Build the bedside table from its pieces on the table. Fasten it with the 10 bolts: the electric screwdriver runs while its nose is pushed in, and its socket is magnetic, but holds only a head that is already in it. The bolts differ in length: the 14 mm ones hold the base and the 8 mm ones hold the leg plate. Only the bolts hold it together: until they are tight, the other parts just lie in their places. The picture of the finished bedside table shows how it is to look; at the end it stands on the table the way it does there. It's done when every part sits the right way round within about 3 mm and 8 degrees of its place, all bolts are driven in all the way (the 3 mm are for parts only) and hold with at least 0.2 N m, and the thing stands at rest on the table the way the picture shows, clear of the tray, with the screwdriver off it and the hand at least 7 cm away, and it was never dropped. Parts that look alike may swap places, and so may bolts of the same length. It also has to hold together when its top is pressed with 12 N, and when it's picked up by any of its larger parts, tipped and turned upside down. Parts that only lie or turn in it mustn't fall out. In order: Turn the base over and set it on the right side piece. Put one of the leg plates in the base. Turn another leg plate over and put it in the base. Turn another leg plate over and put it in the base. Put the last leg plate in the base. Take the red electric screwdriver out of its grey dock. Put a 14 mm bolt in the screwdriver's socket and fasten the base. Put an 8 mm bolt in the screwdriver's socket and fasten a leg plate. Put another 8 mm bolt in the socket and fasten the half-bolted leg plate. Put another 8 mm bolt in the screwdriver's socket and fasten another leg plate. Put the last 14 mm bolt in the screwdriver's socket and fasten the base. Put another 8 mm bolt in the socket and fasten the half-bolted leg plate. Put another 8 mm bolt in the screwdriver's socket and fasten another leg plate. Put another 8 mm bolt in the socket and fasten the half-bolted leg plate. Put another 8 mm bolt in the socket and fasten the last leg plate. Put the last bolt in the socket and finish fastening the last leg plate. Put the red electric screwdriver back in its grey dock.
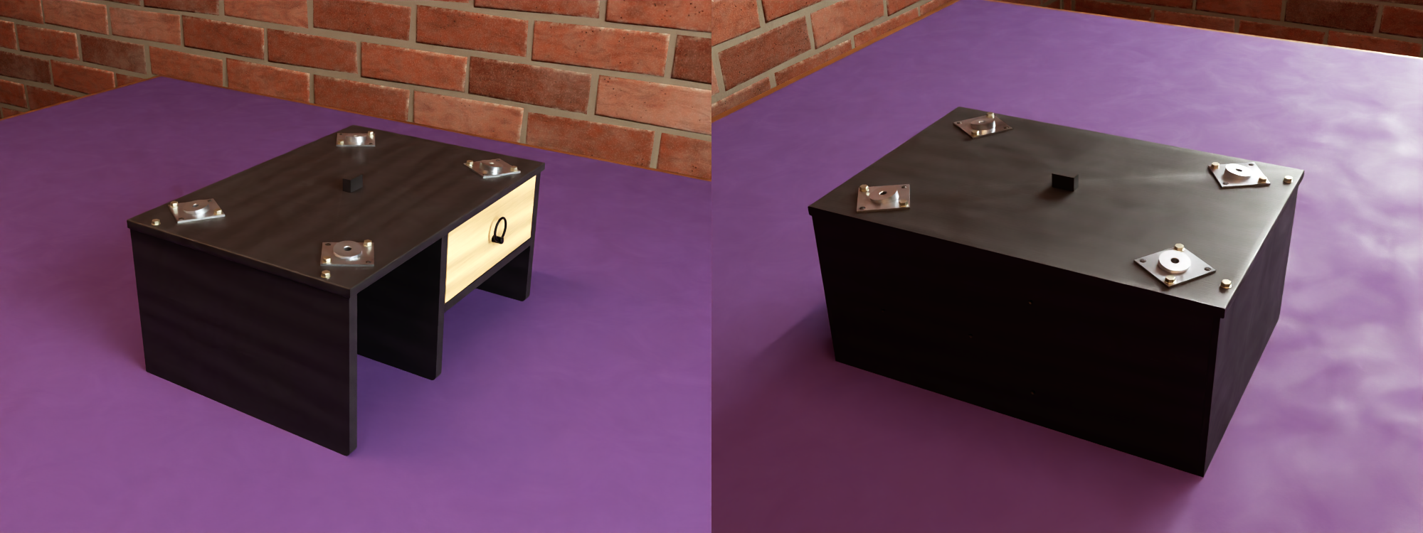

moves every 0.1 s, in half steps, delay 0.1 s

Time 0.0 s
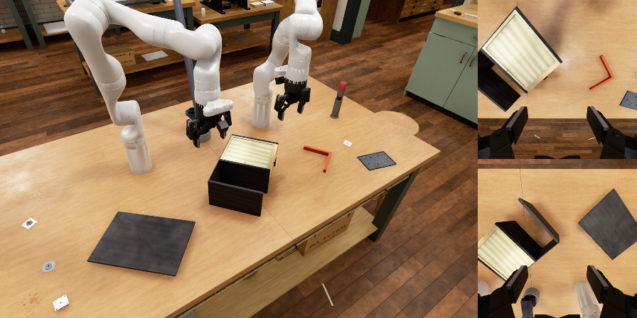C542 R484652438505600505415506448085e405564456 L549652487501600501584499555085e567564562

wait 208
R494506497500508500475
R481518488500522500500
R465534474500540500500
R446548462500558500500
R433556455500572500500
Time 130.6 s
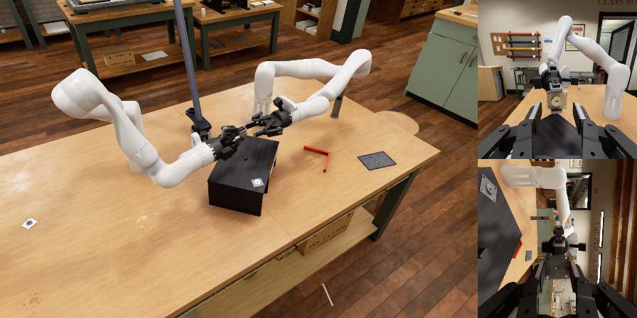C542 R507663465575507566508400502036e406595413 L520658470416498446446500584048e638643566

L475502484492502507500
L483500487
L489500493
L493500495498498501500
L495500496
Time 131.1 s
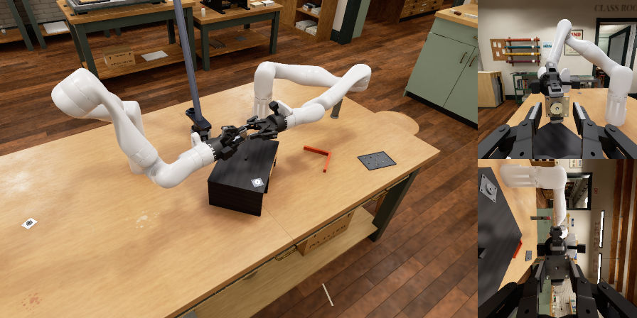C542 R507663465575507566508400502036e406595413 L515659467416494447447502585048e638655560

L496500498500500500460
L499500498500500500460
L498500501500500500460
L500500500500500500460
L500500500500500500490
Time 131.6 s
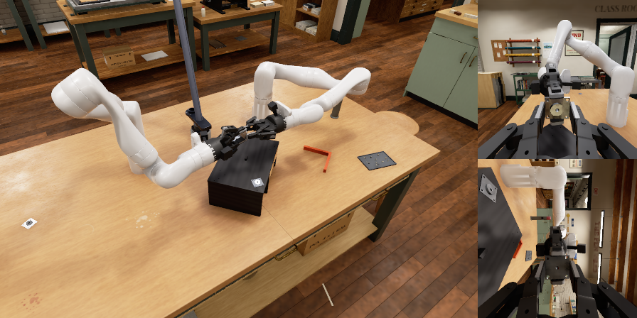C542 R507663465575507566508400502036e406595413 L515659467416494447447501585036e638657559

L500500500500500500490
L500500500500500500490
hold
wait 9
Le503560505
hold
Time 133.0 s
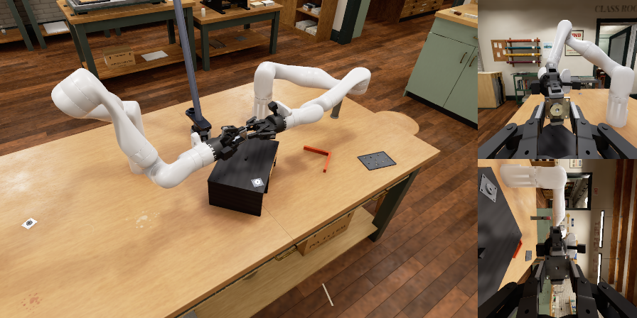C542 R507663465575507566508400502036e406595413 L515659467415494447447501585036e638659559

hold
L502498499498500501500
hold
L500500500
R500502500502500499500
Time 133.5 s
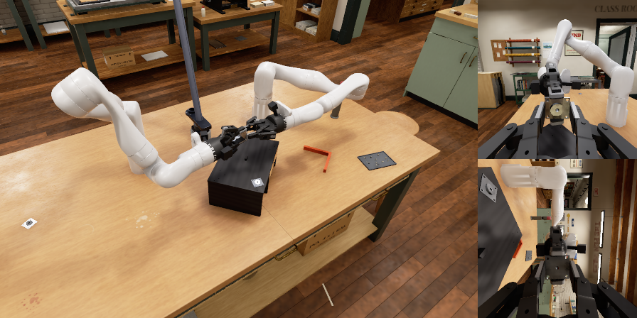C542 R507663465575508566508400503036e406595413 L515659467415494447447501585036e638664560

hold
R500500500
hold
hold
hold
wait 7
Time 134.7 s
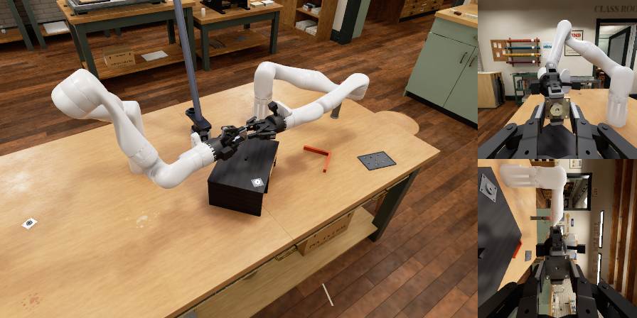C542 R507663465575507566507400502036e406596412 L515659467415493447447501585036e638664560

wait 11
R500500500500500500516
hold
hold
hold
R494500494
R480500481
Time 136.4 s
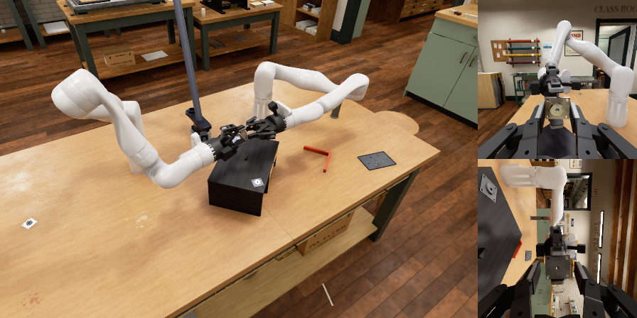C542 R507663465575507566507400502052e406596412 L515659467415493447447502585036e638664560

R462500466 L507502505
R441502457498500501500 L522504515500500496500
R426508455495500503500 L533508522498504485500
R415514456491498508500 L530512524495508466500e493348536
R409516464488496511500 L524518523493512451500
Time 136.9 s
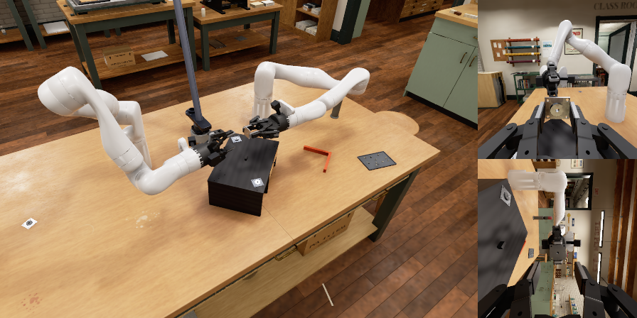C542 R490665454575512565510401506053e394592415 L520660471414502449449509586036e639647567

R404520472485498513500 L518520524492516445500
R400524478481498515503 L522520522492516440500
R399524484479496516503 L521522525491516436500
R399524484479496516503 L524522526490516434500
R398526482479496516494 L524524526490518434500
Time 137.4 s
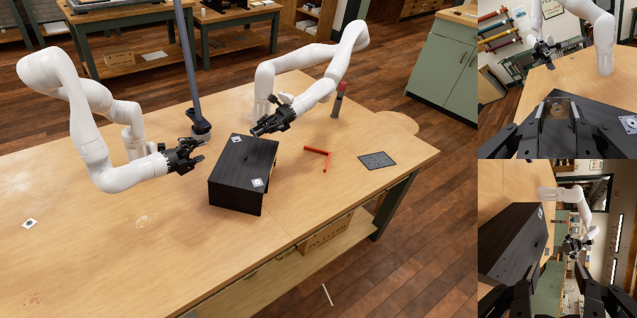C542 R464671448571532563523405522056e383582427 L523664478421545458475538589036e619598572

R396528483480496518500 L525524525492520433500
R395528481480496518500 L524522526496526436500
R396526483480496518500 L524522526500532440500
R399526484479496519500 L524522526507538443500
R399528484479496519500 L525520527511540446500
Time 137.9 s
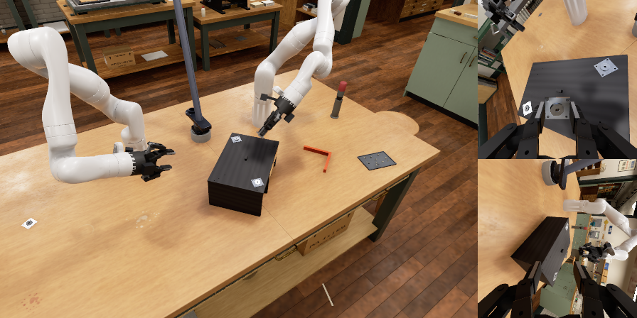C542 R439677443565551557535414537050e376574439 L527670484444578471516544588036e588571571

R398528482479496516500 L526518526511542446500
R395526481479496516500 L526518526512542447500
R395526481479496519500 L525520525512540447500
R397528480479496519500 L525524525511538450500
R396530478480496518500 L521534520509534456500
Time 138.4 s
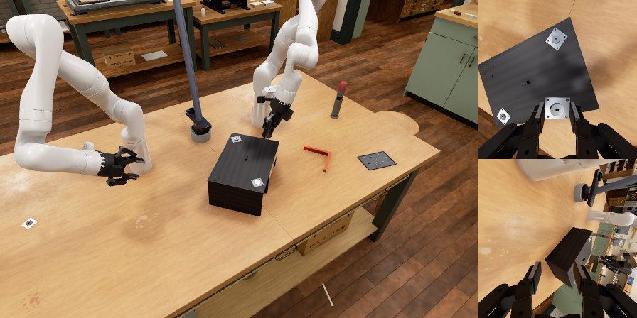C542 R408685437553572545547431555050e372570448 L533677492483599497566514574036e570565560

R396530478481496520500 L519540517507528464500
R394528479481496520500 L509542508503518477500
R395524481481496520500 L504534502
R393524482481496520500 L500520500501502497500
R395524481481494520500
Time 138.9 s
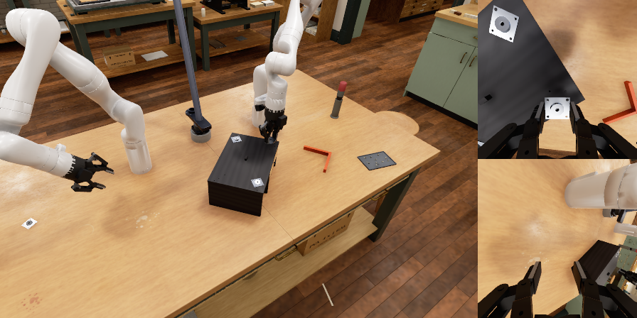C542 R383692432541585534554448566050e369569453 L535686495501600501576499565036e567566552

R395524481481494520500 L498500501
R398524477481494520500
R395524477481496520500
R396526478481496520500
R396526478481496520500
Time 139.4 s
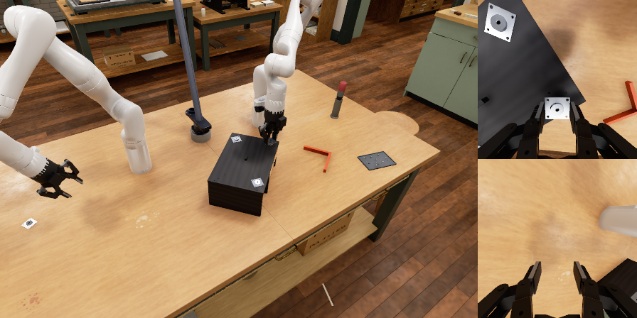C542 R352699425523596518559471576050e364570455 L535687495501600501576498565036e567566551

R396526478481496520500
R396526478481496520500
R398526477481496520500
R400524478480496518500
R407530482480496518500
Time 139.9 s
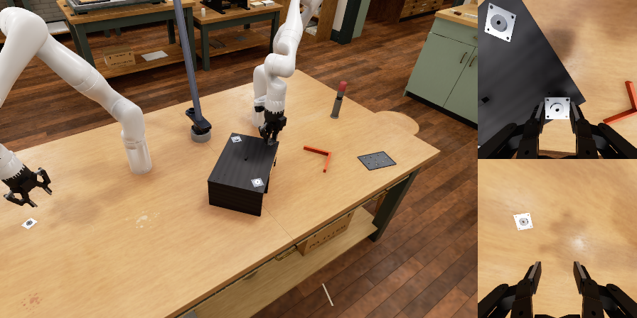C542 R327704419508600504559492581050e357572457 L535687495501600501576499565036e567566551

R425544485484496516500
R448556490490498510500
R472552495494500506500
R490542499
R499522498
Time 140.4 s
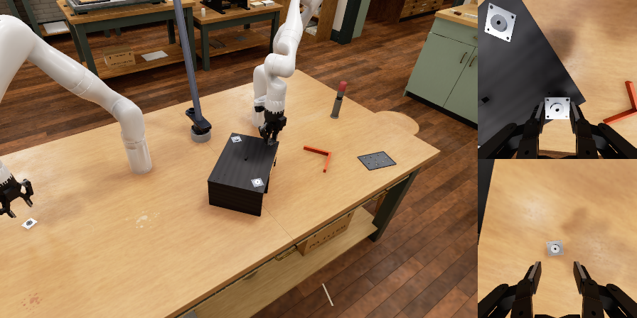C542 R312716416499600494557505582050e349577454 L535687495501600501576498565036e567566551

hold
R502500499
hold
hold
hold
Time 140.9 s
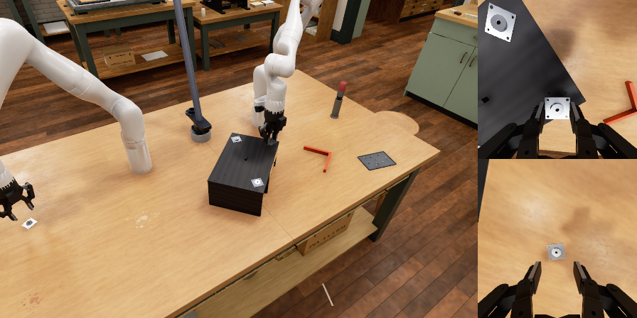C542 R312718416498600494557506582050e349578454 L535687495501600501576498565036e567566551

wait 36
R500500500500500500480
R500500500500504500500 L500506500
R500502500500514500500 L502518499
R500504500500520500500 L500524500
R500504500500520500500 L500520500497502499500
